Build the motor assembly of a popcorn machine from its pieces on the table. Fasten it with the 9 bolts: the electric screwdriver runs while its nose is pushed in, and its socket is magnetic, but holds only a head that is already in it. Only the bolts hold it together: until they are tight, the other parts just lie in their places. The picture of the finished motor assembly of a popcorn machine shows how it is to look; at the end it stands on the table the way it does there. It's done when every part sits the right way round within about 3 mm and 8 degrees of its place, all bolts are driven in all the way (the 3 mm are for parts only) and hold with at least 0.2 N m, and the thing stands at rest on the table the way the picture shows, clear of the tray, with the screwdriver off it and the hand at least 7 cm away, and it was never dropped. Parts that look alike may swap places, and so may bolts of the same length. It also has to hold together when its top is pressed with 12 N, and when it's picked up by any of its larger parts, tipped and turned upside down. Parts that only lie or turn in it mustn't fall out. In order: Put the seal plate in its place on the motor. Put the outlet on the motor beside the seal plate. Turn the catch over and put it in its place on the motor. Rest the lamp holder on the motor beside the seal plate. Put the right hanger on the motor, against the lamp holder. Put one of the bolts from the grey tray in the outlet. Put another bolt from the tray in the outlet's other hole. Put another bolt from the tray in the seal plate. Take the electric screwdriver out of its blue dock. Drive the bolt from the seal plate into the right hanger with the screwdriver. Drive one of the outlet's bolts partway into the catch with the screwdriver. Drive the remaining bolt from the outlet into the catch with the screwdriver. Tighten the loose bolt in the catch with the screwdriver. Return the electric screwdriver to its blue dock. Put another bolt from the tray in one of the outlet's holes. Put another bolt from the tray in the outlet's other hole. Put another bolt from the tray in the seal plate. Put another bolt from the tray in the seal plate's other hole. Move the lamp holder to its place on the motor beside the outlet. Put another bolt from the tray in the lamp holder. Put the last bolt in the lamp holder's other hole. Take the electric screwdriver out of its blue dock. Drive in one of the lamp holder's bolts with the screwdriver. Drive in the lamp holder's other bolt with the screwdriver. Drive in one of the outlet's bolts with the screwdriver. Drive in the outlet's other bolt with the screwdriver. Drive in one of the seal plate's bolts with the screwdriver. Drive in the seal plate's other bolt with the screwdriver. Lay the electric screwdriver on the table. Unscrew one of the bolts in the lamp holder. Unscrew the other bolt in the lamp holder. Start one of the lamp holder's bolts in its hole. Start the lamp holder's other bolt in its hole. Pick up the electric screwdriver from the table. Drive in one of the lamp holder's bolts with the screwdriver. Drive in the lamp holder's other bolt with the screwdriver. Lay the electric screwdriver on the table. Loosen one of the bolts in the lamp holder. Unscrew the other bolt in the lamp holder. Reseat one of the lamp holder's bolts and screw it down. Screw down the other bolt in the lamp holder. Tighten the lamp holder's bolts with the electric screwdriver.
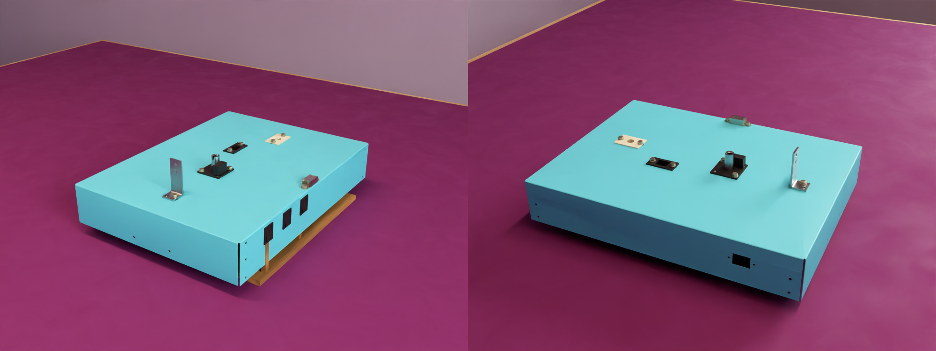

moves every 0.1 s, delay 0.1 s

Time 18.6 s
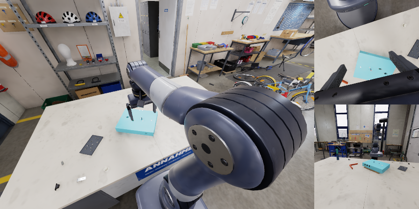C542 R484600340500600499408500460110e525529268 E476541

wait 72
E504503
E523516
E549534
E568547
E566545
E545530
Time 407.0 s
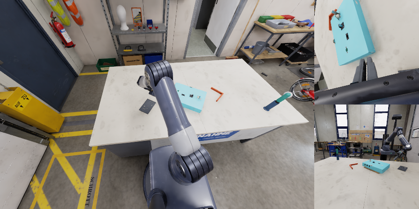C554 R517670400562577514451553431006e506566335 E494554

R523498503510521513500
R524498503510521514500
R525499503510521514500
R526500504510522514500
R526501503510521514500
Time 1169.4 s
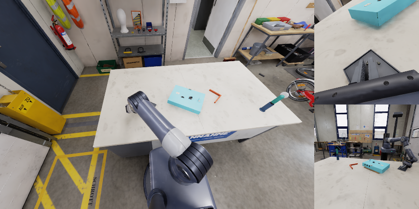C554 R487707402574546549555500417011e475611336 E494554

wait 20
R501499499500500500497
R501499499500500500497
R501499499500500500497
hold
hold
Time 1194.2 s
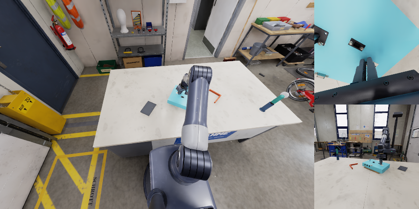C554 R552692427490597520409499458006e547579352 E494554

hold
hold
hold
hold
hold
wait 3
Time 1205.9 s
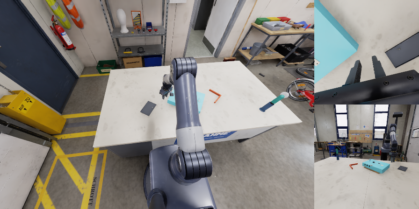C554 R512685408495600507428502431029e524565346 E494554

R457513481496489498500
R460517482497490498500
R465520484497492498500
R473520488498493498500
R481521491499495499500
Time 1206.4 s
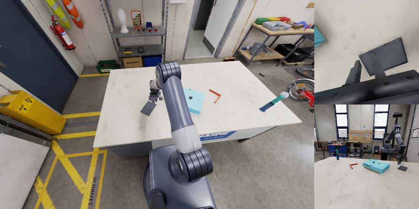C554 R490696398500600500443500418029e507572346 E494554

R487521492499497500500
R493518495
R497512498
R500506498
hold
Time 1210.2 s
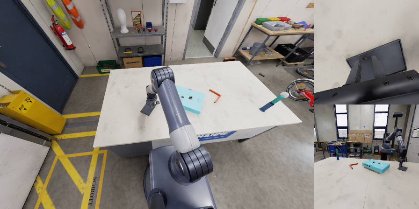C554 R486704396500600499444499417024e504578348 E494554

R502503501500505500494
R502503501
R501503501
R501502500
R501501500
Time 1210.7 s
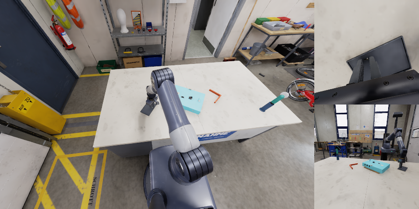C554 R486707397500600499439499420017e504581349 E494554

hold
R500499499500500500503
R500499499
R501499499500500500495
hold
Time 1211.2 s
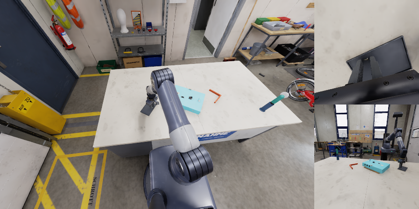C554 R486707397500600499439499420020e504581349 E494554

hold
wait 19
R501500500
R501501500
R501502499
hold
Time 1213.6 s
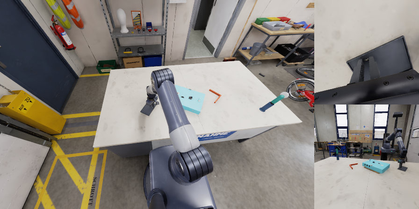C554 R486707397500600499439499420015e504581349 E494554

R501501499
R501502499
hold
R501501499
R501501499
hold
R501499499
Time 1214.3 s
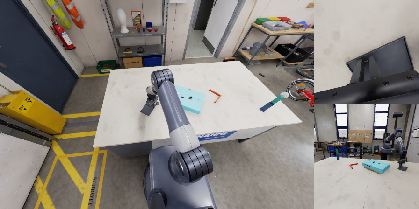C554 R486708397500600499439499420015e504582349 E494554

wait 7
R500499500500500500497
hold
R501499499500500500497
hold
hold
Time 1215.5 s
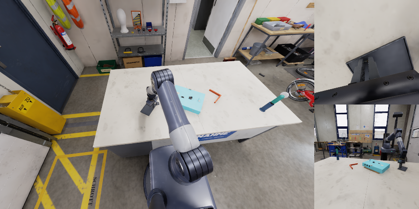C554 R486708397500600499439499420012e504582349 E494554

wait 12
R500499500
R496494501500498500500
R492489503500496500500
R491494503500496500500
R492503502500497500500
R495505500
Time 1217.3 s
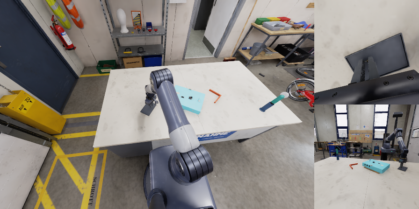C554 R483706399500600498443499418012e502583349 E494554

hold
hold
R501499500
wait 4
R501500499
R501501499
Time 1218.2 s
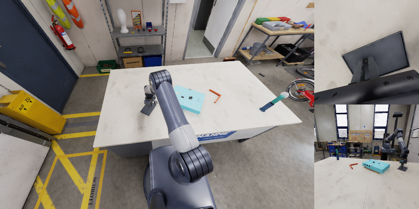C554 R482707399500600499444499417012e501583349 E494554

R501501500
hold
R501501500
hold
R500501500
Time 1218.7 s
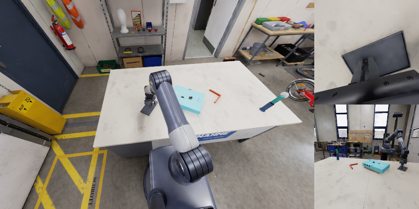C554 R482708399500600499444499417012e501584349 E494554

R501499499
R501499499
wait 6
R500499499500500500509
hold
hold
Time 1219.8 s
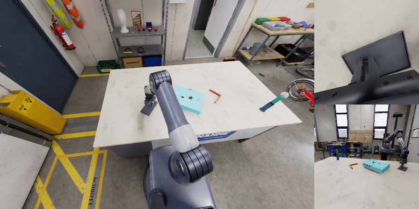C554 R482708399500600498444499417012e501584349 E494554

hold
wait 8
R501499499501500501505
R501495500
R501491500500500500509
R501489500
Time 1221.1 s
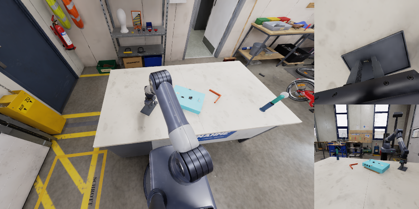C554 R482707399500600499444499417030e502583349 E494554

R501489500
R501493500
hold
R501499499
hold
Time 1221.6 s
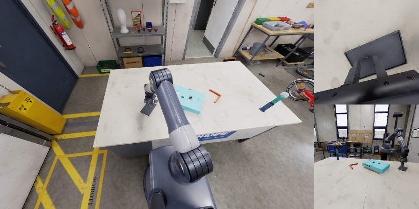C554 R482704399500600499444499417034e502581348 E494554

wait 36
R500493499500499499500
R500485499500497498497
R501484497501492494500
R502490495503485488497
R501495494504481484500
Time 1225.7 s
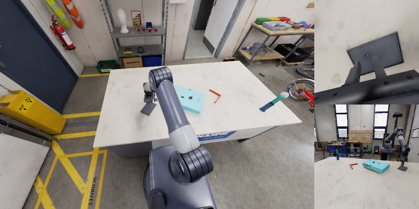C554 R482699399505600500449502414031e501578346 E494554

R502497495503480483497
R502498496503480483500
R502499497504481483497
R502499497504480483500
R502498497503480484500
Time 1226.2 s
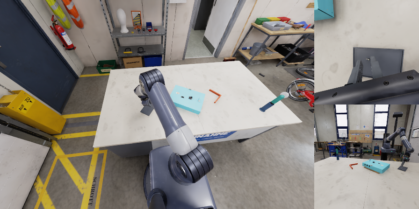C554 R483698397536592515492520402022e489579341 E494554

R502498497503481484500
R502499498504480483500
R501499498504480483500
R499498498504480483500
R499498499504481484500
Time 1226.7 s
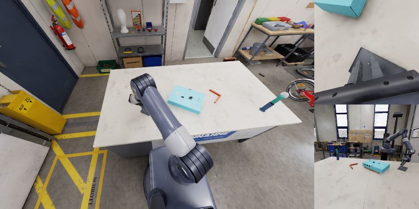C554 R486699394553576538535521409022e482584334 E494554

R500499498503481484500
R499500498503480483500
R498501499504480484500
R498502499504481484500
R497502499504480483500
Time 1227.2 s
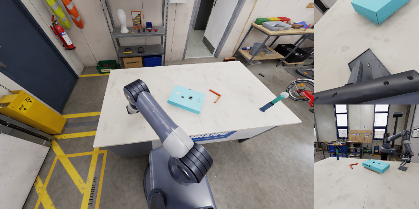C554 R485699394555558560568511428022e476588332 E494554

R500506500503485488500
R503511503
R504510503500499499500
hold
hold
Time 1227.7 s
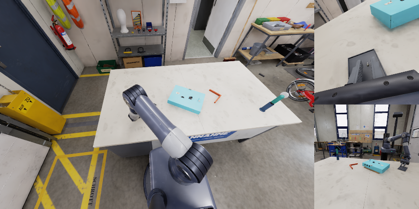C554 R485703395550546573583499444022e474596332 E494554

hold
R501499500
hold
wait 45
R501500500500500500497
R501501500500501500500
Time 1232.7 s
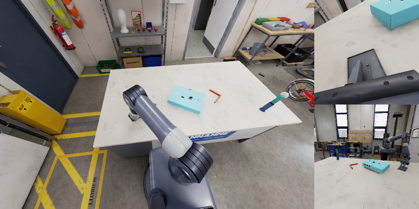C554 R485703395550546573583499444020e474596332 E494554

R501501501500501500497
R500501502
R500502502501501501497
R501502501
R501502501500501500497
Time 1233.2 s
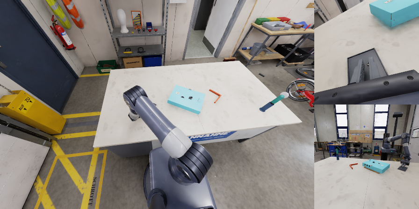C554 R485705397551546573582500442014e474598332 E494554

R501502502
R501502502500501500500
R502503500500501500500
R502503499500501500500
R501502499
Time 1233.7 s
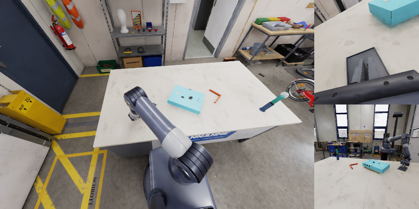C554 R485706397553546572581500441011e474600333 E494554

R500501499
R501501499
R501501499
R501501499
hold
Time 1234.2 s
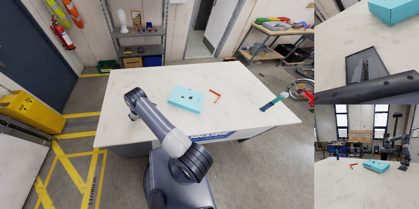C554 R485707397553546571580500441011e474601333 E494554

R501501500
R501499499
hold
hold
R501499500
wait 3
R501500499
R501501499
hold
hold
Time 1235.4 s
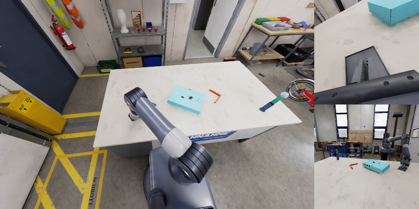C554 R485707397553546572581500441011e473601333 E494554

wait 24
R502499500
hold
R502500500
R501500500
hold
hold
hold
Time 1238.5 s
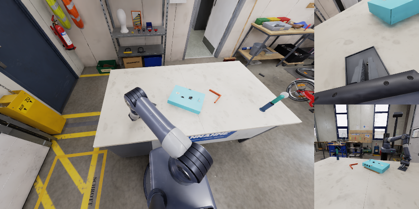C554 R485707397553546571581500441011e474601333 E494554

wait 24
R501500499500500500497
hold
hold
R501500500500500500497
hold
hold
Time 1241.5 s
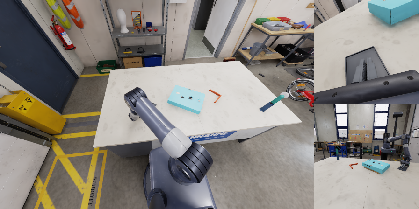C554 R485707397553545572581500441006e474601333 E494554

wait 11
R503494500500502502500
R505486502501504504500
R510481505504509508500
R517483507507516513500
R520487508509519515500
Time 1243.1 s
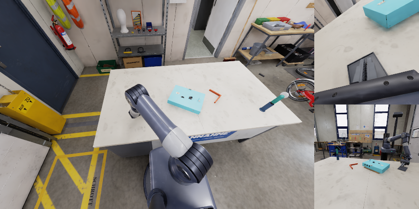C554 R489701399557548566571513430006e477595335 E494554

R519488508510521516500
R518489507510521515500
R519490507510521515500
R519491506511521515500
R518491506511521515500
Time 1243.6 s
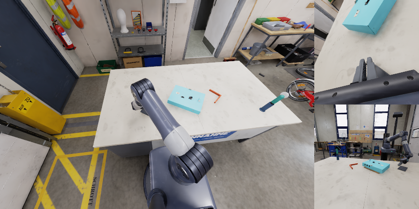C554 R499696403566555552531544415006e484590338 E494554

R518492506511521515500
R517494507511520514500
R517493507512521514500
R516493507511522514500
R515493507511522513500
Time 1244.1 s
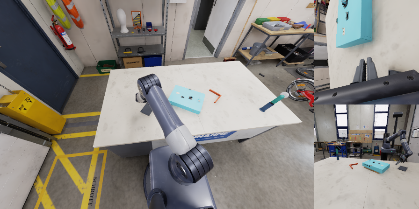C554 R508693407568562539487562423006e491587341 E494554

R515494505511521513500
R514494505512521513500
R514494506511522512500
R514494506511522512500
R514495505511522512500
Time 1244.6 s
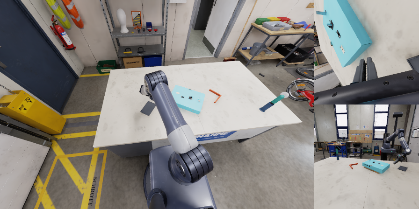C554 R512688413565571525445568452006e496583347 E494554

R515495505511523512500
R516496505511523511500
R516495506511523511500
R515495506510522511500
R515495506510523511500
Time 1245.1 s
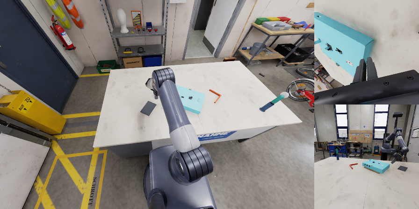C554 R520686416557581514419558497006e505580349 E494554

R515496507510524511500
R516496508510524510500
R516496509510524510500
R515496508509524510500
R514495509509524510500
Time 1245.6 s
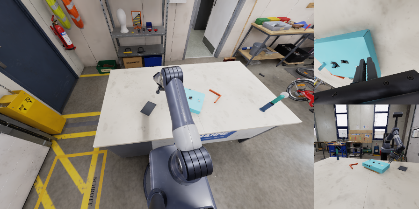C554 R529684421544590506420535549006e516579352 E494554

R515495508509524510500
R517495507508524510500
R517496508508524509500
R517496509508525509500
R518497510508524510500
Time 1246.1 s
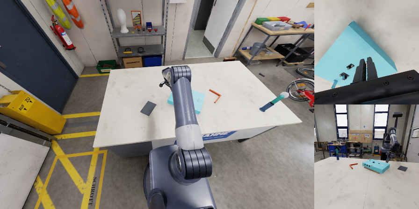C554 R536682426531595504445515582006e524579353 E494554

R520499511508524510500
R518503510506519507500
R511508506503511504500
R505508502501505502500
hold
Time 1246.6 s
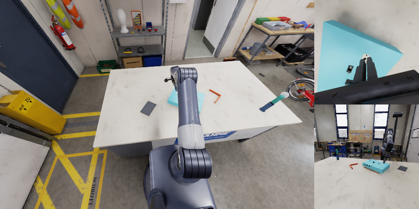C554 R544685431519598505475500597006e533584355 E494554

hold
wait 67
R500500499
R499502500
R498505500
R499505499
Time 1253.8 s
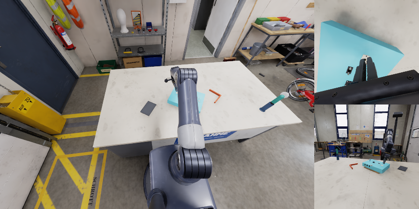C554 R544686431519598505475500597006e533585355 E494554

R500504499
R500504499
R500504499
R500503499
R500503499
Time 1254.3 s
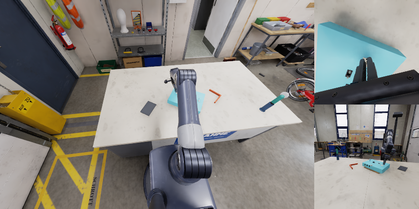C554 R544689431519598505475500597006e533586356 E494554

R500503499
R500502499
hold
hold
hold
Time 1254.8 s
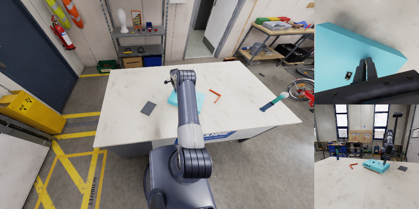C554 R544690431519598505475500597006e533587356 E494554

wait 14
R501500499
hold
R501501499
R501502499
hold
R501501499
R501501499
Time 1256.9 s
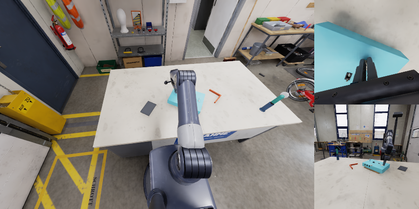C554 R544691431519598505475500597006e533588356 E494554

R501501499
hold
R500500499
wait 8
R501500499
hold
hold
hold
hold
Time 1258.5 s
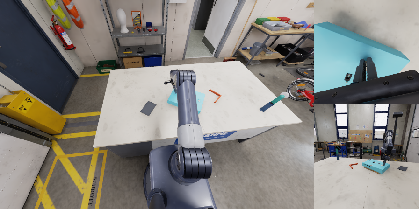C554 R544692431519598505475500597006e533588356 E494554

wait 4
R501501500
R500501500
hold
R499500499
hold
R500500498
R501500497
